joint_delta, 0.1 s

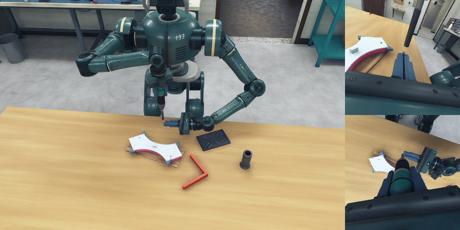R joints 97 18 -80 113 -79 98 -112, 332 -10 265, -1 0 -100, -48 88 1, 36. L joints 25 45 -64 103 -39 38 -103, 332 6 72, -3 -99 -11, -100 2 4, 2. Torso joints 374. Base. Camera 1281 192 1123, -69 -11 -72, -12 99 -4

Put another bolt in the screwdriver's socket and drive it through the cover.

R501500501500501501500490 L497494502501496498488498 B500500500
